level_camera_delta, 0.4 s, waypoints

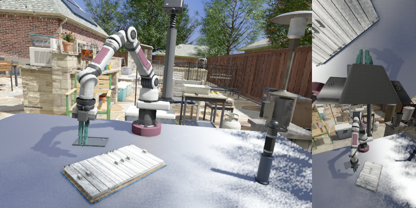R -261 321 703, -9 100 4, -99 -8 -10, 6. Camera 396, 2 21 98, 100 -7 0

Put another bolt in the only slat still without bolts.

R495510450468511493494
